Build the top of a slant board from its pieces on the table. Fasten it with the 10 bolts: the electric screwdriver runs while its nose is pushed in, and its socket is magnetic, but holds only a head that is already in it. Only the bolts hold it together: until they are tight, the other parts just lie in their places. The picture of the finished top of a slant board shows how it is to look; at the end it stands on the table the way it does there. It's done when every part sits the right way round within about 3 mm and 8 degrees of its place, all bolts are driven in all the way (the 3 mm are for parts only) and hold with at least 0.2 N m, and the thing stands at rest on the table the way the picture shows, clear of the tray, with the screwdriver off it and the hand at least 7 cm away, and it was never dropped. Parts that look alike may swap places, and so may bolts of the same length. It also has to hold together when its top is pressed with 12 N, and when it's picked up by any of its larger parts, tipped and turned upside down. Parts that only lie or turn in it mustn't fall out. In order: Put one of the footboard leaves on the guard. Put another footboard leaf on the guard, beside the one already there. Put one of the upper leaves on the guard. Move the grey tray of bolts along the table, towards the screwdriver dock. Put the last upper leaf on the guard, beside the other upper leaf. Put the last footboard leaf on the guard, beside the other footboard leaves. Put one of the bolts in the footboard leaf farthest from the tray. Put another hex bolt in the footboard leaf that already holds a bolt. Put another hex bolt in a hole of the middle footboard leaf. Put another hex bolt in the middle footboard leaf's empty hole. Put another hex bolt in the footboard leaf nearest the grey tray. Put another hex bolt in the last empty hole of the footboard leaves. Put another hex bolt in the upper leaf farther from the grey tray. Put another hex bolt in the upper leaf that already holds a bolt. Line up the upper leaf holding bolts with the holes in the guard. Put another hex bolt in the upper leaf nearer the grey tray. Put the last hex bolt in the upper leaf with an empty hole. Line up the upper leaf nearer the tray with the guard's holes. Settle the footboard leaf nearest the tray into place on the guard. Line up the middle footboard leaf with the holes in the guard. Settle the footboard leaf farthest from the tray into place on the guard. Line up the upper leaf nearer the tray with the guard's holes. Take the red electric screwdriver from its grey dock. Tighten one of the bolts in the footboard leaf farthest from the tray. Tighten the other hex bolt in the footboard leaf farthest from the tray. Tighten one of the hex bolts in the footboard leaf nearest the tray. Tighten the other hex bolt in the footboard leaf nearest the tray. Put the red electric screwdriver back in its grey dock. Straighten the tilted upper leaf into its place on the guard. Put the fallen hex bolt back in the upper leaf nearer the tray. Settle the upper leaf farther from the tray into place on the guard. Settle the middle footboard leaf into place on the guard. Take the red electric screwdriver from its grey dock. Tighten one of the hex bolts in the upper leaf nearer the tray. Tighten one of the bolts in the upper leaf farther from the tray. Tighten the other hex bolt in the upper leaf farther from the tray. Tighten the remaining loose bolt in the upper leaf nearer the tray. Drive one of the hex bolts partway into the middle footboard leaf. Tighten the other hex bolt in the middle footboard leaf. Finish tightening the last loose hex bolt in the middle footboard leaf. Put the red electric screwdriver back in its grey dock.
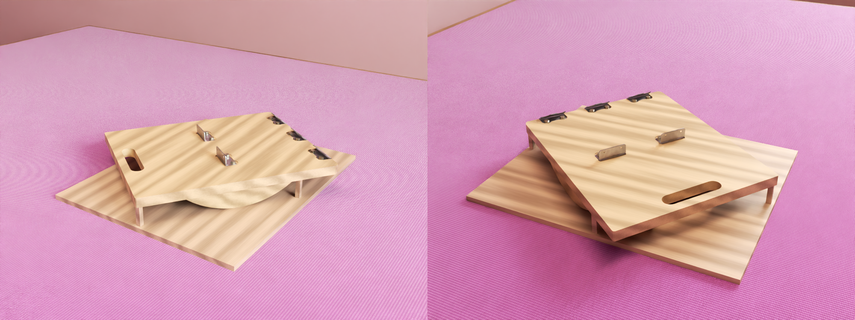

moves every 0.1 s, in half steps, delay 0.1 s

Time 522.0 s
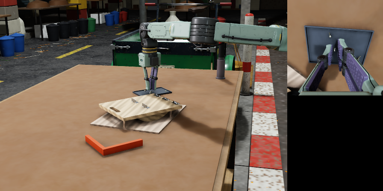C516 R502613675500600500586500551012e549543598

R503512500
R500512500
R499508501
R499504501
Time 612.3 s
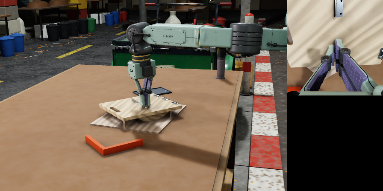C516 R496604590505600503586495552000e572543544

hold
hold
hold
hold
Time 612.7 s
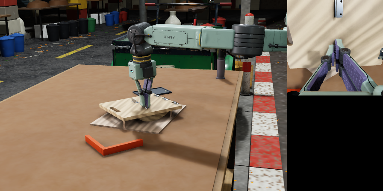C516 R496604590503600505586495551000e573544542

hold
hold
hold
hold
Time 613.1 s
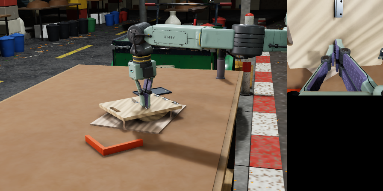C516 R496604590503600505586495551000e573544542

hold
R500500500500500500514
R500500500500500500503
hold
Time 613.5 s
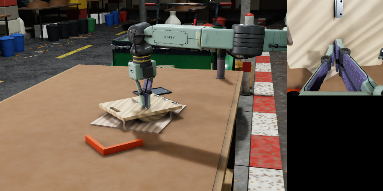C516 R496604590503600505586495551001e573544542

hold
hold
R500496500
R500490500500500500536
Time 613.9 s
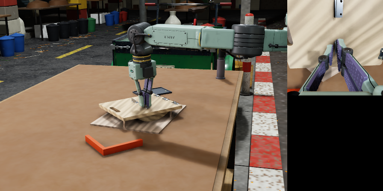C516 R496604590503600505586495551008e573544542

R500484500
R500480500500500500540
R500482500500500500540
R500488500500500500533
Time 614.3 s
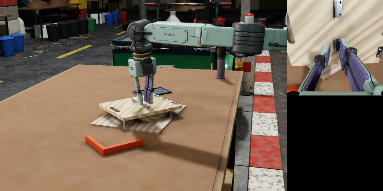C516 R496601590503600505586495551025e573542543

R500494500
hold
hold
hold
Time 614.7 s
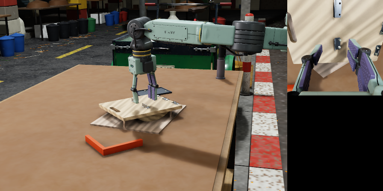C516 R496599590503600505586495551059e573541543

hold
hold
hold
hold
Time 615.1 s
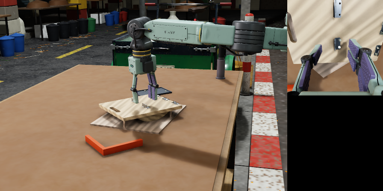C516 R496599590503600505586495551058e573541543

hold
hold
hold
hold
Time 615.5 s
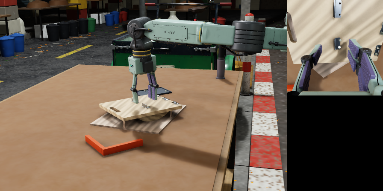C516 R496599590503600505586495551058e573541543

hold
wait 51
R500502500499500499460
R501504501496500499460
R500508503496500499460
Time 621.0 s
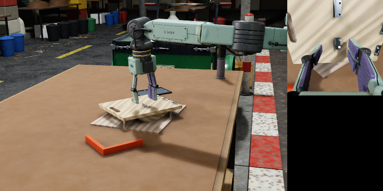C516 R496600590504600504586494551053e573541543

hold
hold
hold
hold
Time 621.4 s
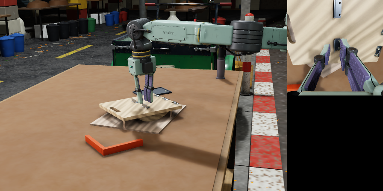C516 R496601590504600503586495552017e572541544

hold
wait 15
R501508499
R501514499
R501518499
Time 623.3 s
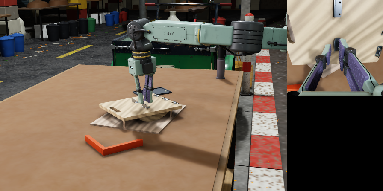C516 R496602590504600503586495552017e572541544

R499516499
R499510499
hold
hold
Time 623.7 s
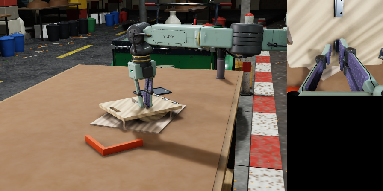C516 R496604590504600503586495552017e572543543

R500500500500500500483
hold
hold
hold
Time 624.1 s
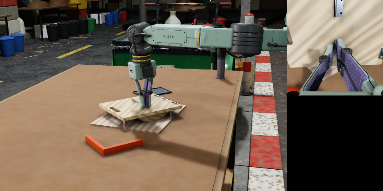C516 R496604590504600503586495552002e572543543

hold
hold
hold
hold
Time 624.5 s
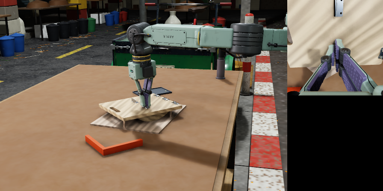C516 R496604590504600503586495552000e572543543

hold
hold
hold
hold
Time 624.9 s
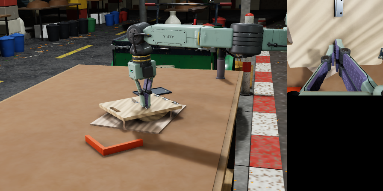C516 R496604590504600503585495552000e572543543

hold
hold
hold
hold
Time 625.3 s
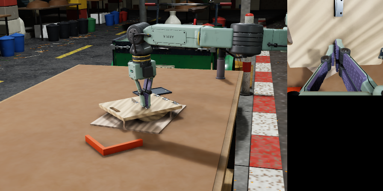C516 R496604590504600503586495552000e572543543

R503500500
hold
hold
hold
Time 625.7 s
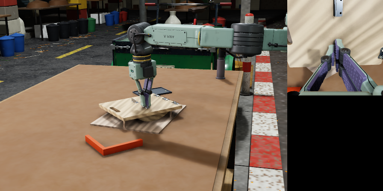C516 R496604590504600503586495552000e572543543

hold
hold
R501502499
hold
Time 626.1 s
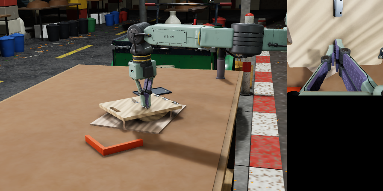C516 R496604590504600503586495552000e572543543

hold
hold
hold
R501502501
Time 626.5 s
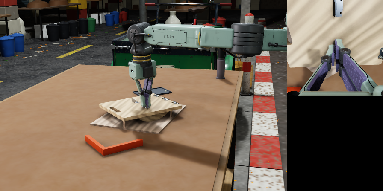C516 R496604590504600503586495552000e572543543

hold
hold
hold
hold
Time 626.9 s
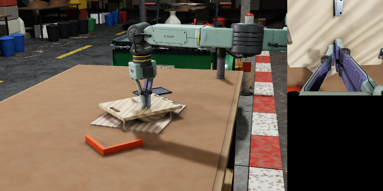C516 R496604590504600503585495552000e572543543

hold
hold
hold
hold
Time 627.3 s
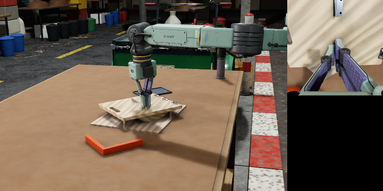C516 R496604590504600503585495552000e572543543

R501500501
R500498500
R500496500
R500492500
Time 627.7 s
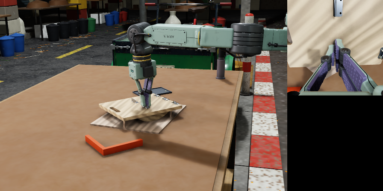C516 R496604590504600503586495552000e572543543

R500492500
hold
hold
hold
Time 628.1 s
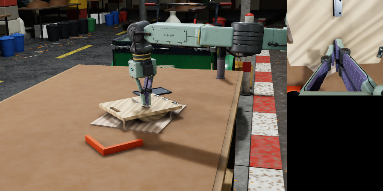C516 R496603590504600503586495552000e572542543

hold
hold
hold
hold
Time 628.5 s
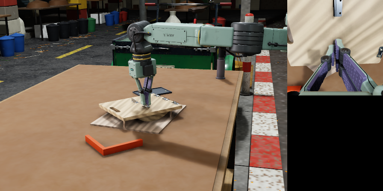C516 R496603590504600503586495552000e572542543

hold
R499500499499500501500
R499498499500500503500
R500498500500500503500
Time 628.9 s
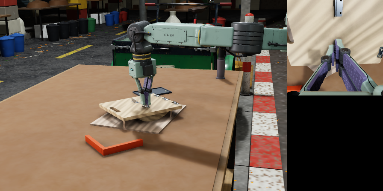C516 R496603590504600502586496552000e572542543

hold
hold
hold
hold
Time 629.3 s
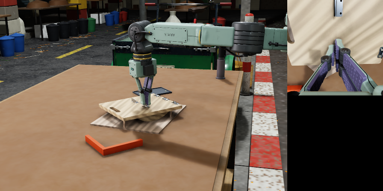C516 R496603590503600502586496552000e573542543

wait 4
R500502500501500499500
R500502500503500497500
hold
hold
hold
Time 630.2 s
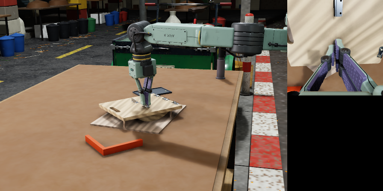C516 R496603590504600504586495552000e572543543

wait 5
R500502500
R501506499
R501508499
R501506499
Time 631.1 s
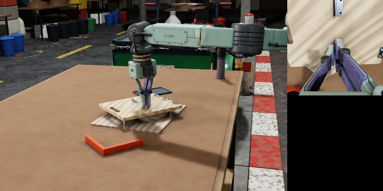C516 R496604590504600504586495552000e572543543

hold
hold
hold
hold
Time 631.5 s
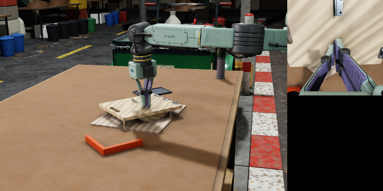C516 R496604590504600504586495552000e573543543

hold
hold
hold
R500502500
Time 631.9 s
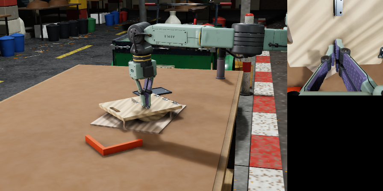C516 R496604590504600504586495552000e573543543

R500500500
R500496500
R500494500
R500494500
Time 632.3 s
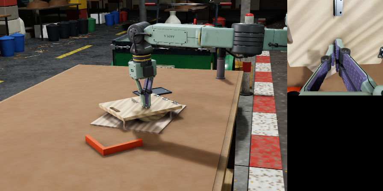C516 R496603590504600504586495552000e573543543

hold
hold
hold
hold
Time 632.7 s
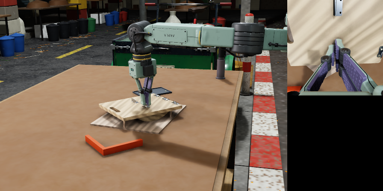C516 R496603590504600504586495552000e573542543

hold
hold
hold
hold
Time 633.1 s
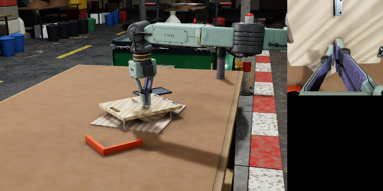C516 R496603590504600504586495552000e573542543

hold
R499498501500500497500
hold
hold
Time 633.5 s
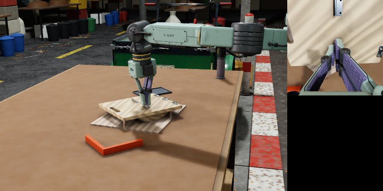C516 R496603590505600504585494552000e572542543

hold
hold
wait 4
R500504500
R500510500
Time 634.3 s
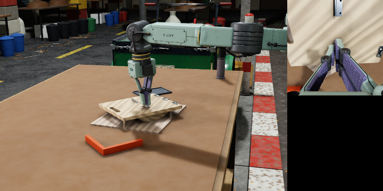C516 R496603590505600504585494552000e572542543

R500510500
hold
hold
hold
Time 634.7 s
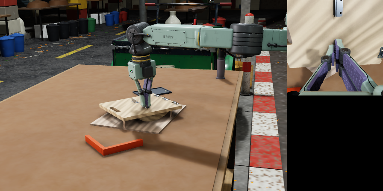C516 R496604590505600504585494552000e572543543

hold
hold
hold
hold
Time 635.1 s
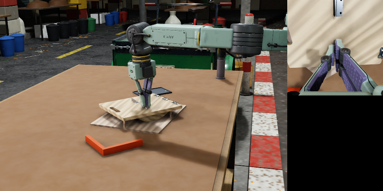C516 R496604590505600504585494552000e572543543

hold
hold
hold
hold
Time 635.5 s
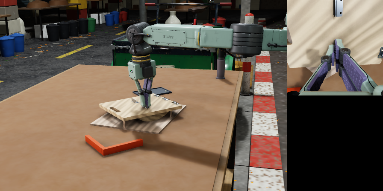C516 R496604590505600504585494552000e572543543

hold
hold
hold
hold
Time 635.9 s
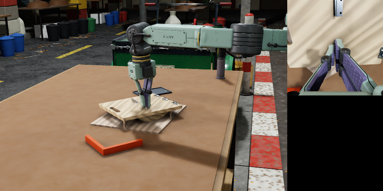C516 R496604590505600504585494552000e572543543

hold
hold
hold
hold
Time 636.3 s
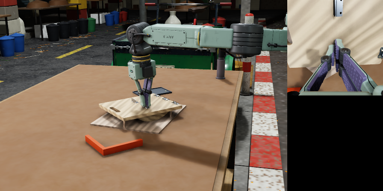C516 R496604590505600504585494552000e572543543

hold
hold
hold
hold
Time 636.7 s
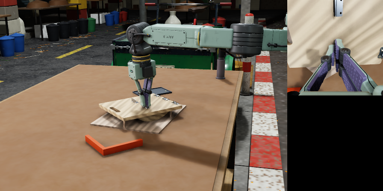C516 R496604590505600504585494552000e572543543

hold
hold
hold
hold
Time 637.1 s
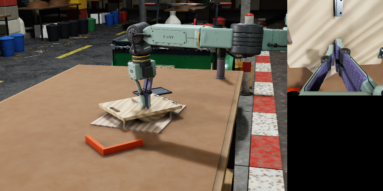C516 R496604590505600504585494552000e572543543

hold
hold
hold
hold
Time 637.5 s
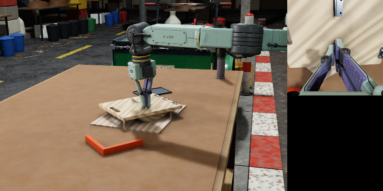C516 R496604590505600504585494552000e572543543

hold
hold
hold
hold
